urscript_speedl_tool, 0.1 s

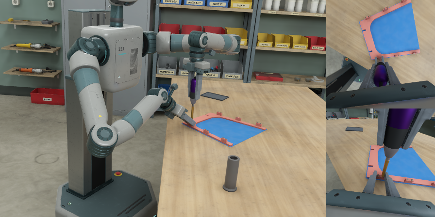R 163 604 1576, 62 61 49, 62 0 -78, 28. L 169 473 1571, 2 100 1, 62 0 -78, 34. Base. Camera 632, 2 33 94, 100 -6 0

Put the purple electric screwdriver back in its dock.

speedl(in_tool([0.000, 0.000, 0.000, 0.00, 0.00, 0.00]), a=5) # right
rq_move(254) # right
speedl(in_tool([0.000, 0.000, 0.000, 0.00, 0.00, 0.00]), a=5) # left
rq_move(255) # left
set_base([0.000, 0.000, 0.00])
